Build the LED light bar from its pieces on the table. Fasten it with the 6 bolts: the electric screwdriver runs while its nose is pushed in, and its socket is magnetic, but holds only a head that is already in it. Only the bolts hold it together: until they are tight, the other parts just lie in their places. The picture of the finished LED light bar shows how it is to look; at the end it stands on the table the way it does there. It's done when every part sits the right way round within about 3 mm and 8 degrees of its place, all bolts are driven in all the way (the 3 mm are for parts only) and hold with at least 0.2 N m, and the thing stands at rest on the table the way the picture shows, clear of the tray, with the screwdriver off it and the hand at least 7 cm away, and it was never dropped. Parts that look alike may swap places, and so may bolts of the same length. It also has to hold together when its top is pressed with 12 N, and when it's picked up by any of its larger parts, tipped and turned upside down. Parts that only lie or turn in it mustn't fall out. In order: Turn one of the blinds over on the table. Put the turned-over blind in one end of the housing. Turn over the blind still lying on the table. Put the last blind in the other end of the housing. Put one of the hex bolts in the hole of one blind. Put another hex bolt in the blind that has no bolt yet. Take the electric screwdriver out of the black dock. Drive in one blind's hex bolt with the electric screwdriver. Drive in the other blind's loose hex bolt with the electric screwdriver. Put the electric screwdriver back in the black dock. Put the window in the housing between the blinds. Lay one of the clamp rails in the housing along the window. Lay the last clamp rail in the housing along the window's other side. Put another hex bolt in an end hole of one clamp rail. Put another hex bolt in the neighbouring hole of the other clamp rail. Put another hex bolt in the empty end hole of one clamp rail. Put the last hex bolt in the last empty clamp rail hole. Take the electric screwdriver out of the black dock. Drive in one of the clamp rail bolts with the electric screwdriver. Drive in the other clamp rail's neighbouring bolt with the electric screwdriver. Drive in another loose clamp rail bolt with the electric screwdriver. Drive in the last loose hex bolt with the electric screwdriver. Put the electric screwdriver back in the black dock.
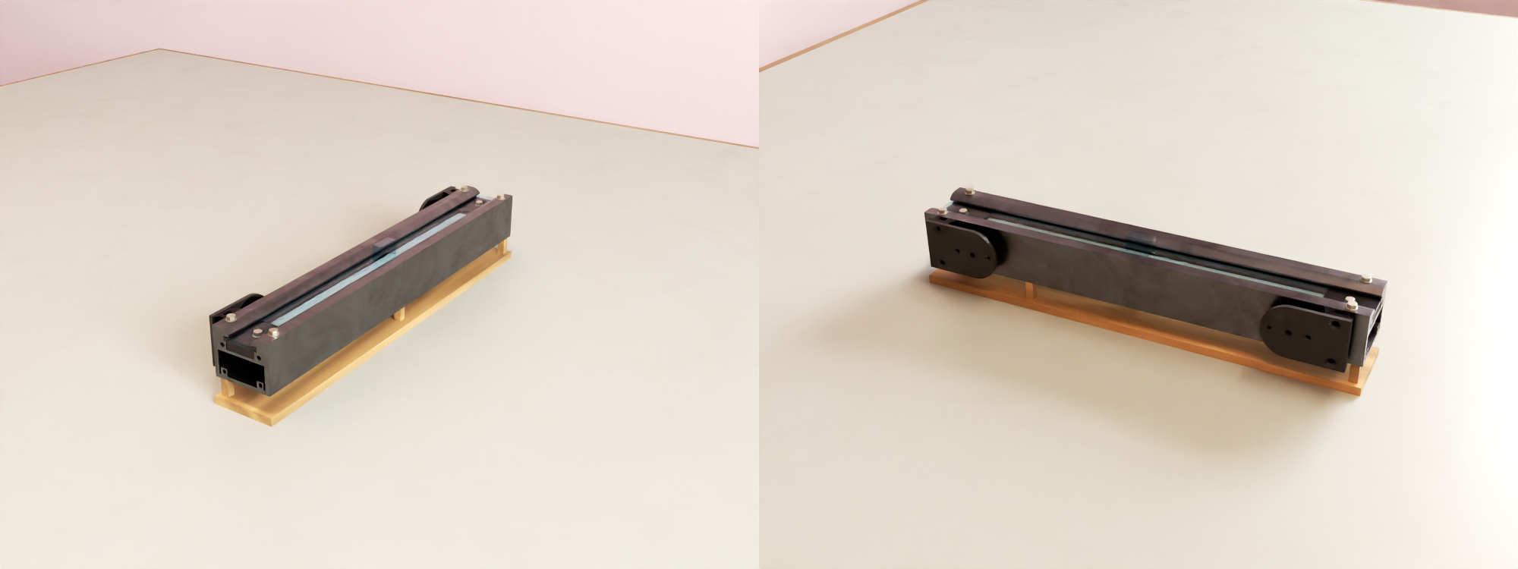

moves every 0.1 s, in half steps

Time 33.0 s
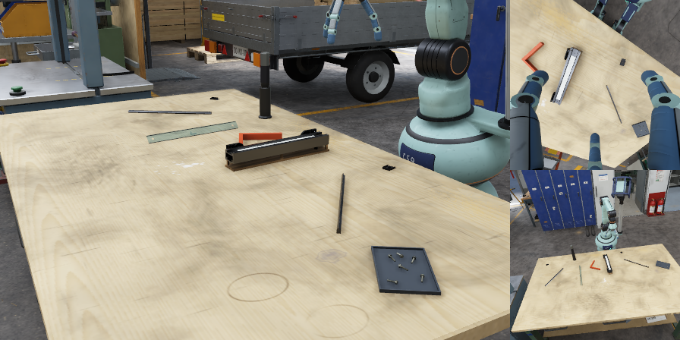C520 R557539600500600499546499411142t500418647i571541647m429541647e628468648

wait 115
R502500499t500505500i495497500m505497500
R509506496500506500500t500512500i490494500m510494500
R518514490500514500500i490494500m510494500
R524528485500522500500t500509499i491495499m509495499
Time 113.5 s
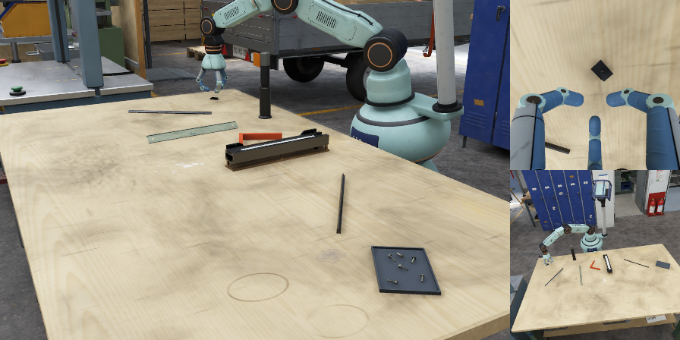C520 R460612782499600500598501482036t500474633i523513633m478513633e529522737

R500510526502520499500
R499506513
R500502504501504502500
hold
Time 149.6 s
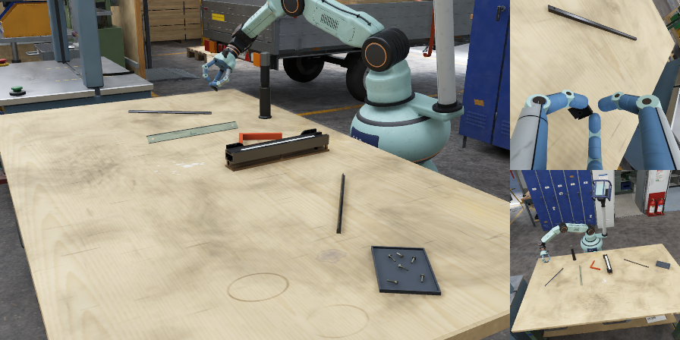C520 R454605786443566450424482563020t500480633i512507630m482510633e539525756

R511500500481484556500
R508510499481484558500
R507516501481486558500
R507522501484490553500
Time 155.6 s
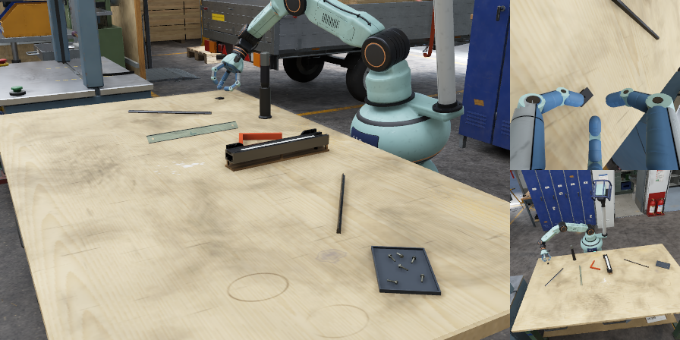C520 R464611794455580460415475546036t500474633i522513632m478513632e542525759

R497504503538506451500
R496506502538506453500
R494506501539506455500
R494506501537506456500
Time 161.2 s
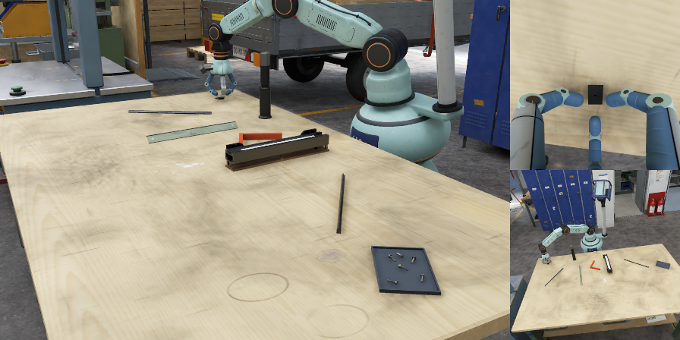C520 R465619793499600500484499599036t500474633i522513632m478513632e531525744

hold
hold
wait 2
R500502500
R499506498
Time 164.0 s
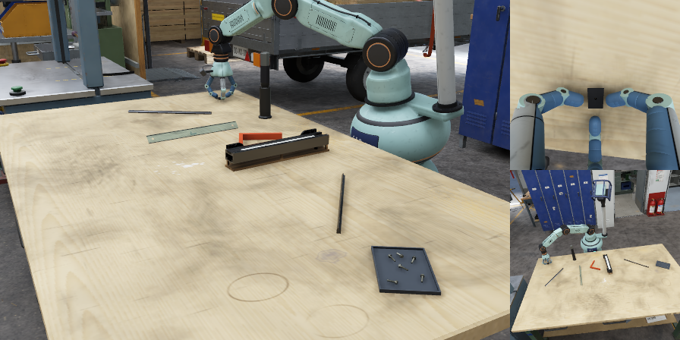C520 R466621793499600500484500599036t500474633i522513632m478513633e530526744

Rt500507500
Ri496498500m504497500
Rt500504500i496498500m504497500
Ri496498500m504498500
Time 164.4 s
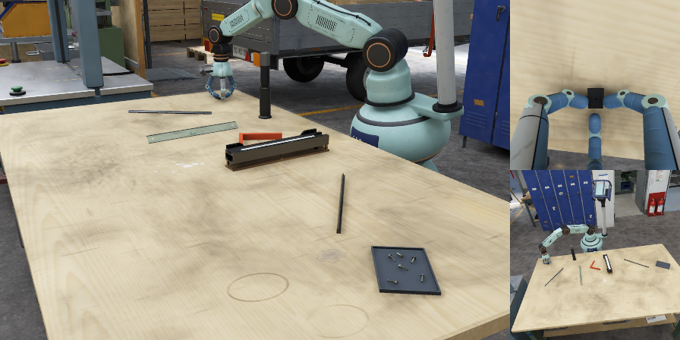C520 R465621793499600500484500599024t500481633i518511633m483510633e530526744

Rt500499499i499499499m501500499
Rt500500498i497497497m502499498
hold
Rt500503499i497497499m503498499
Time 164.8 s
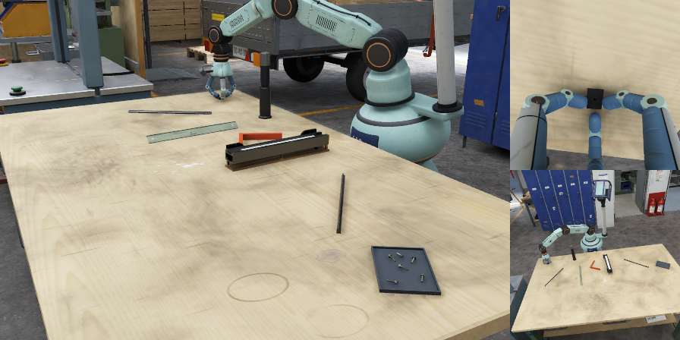C520 R465621793499600500484500599023t500479632i517510632m485509631e530526744

hold
hold
hold
Rt500503498
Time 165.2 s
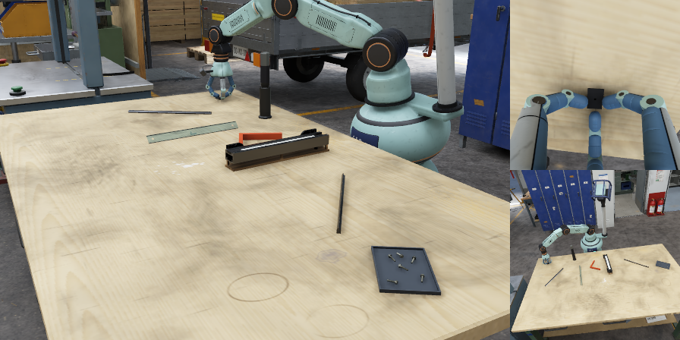C520 R466621793499600500484500599021t500480633i516511633m487507631e530526744

Ri498496498
hold
R500498500
R500494500
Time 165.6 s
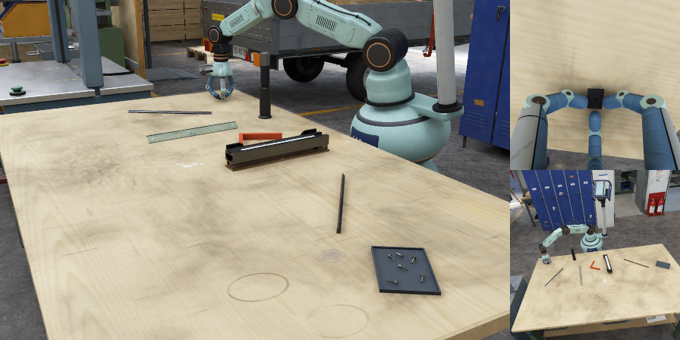C520 R465621793499600500484500599020t500480632i517511633m487507631e530526744

R500490500
R500484500t500502499
R500478500
R500476500i498495498
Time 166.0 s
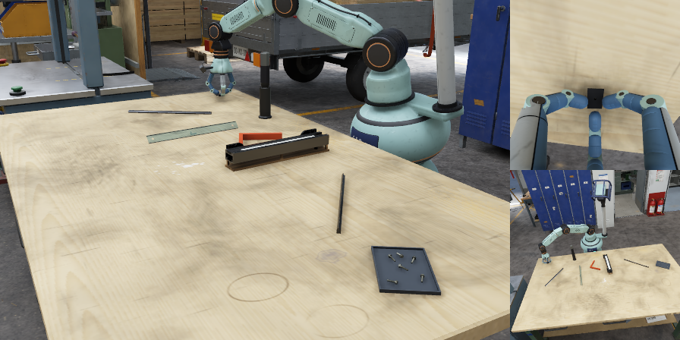C520 R466617793499600500484499599021t500480633i517510633m487507631e531525744

R500480500
R500486500
hold
hold
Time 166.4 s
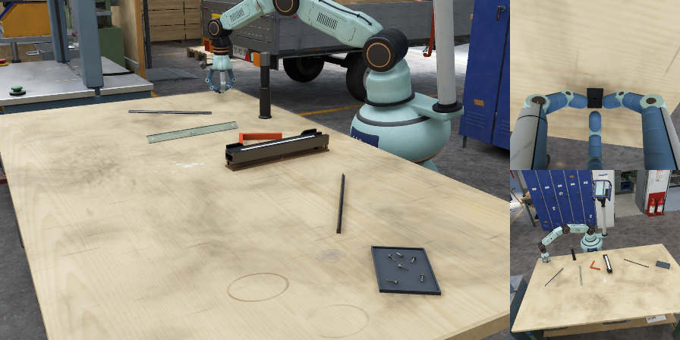C520 R466614793499600500484499599021t500480633i517510633m487507631e531523743

hold
Ri497496497
hold
hold
hold
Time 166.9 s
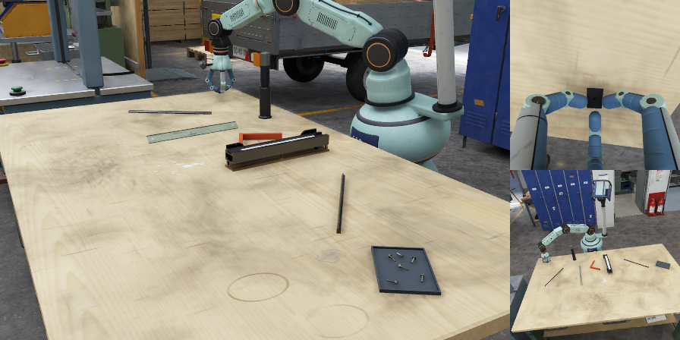C520 R466614793499600500484500599021t500479633i517510633m487507631e531523743

hold
hold
hold
Ri498496498
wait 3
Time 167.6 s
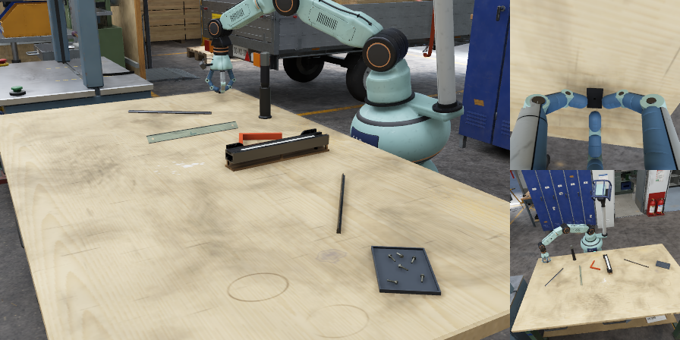C520 R466614793499600500484500599021t500479633i517510633m487507631e531523743

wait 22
Rt500503498
hold
hold
hold
hold
hold
hold
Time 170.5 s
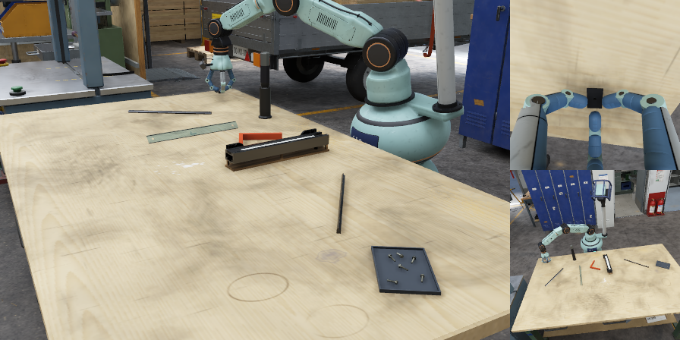C520 R466614793499600500484500599021t500480633i517510633m487507631e531523743

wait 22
R495494493
R487490484
R477482471500502500500
R470476461
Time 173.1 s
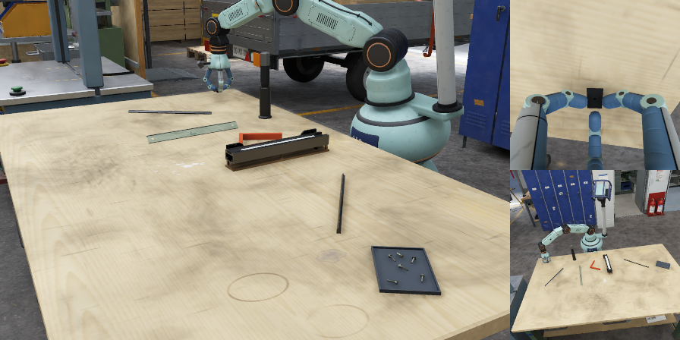C520 R463612790499600500484500599021t500480633i517510633m487507631e530523741

R469470448
R469466433500502500500
R472462420
R475460413
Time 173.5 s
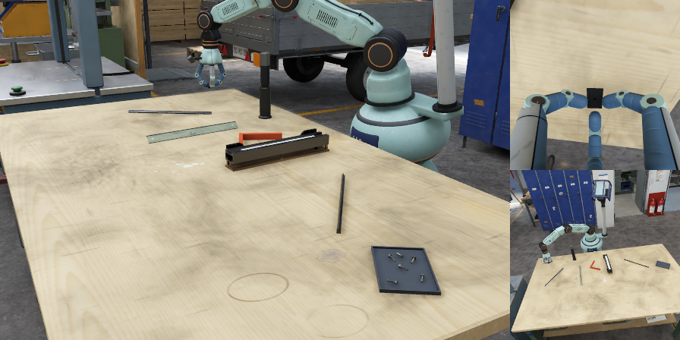C520 R457606778499600500486499599021t500480633i517510633m487507631e529518733

R484462407
R491462404497502499500
R497464401
R501466402500502500500
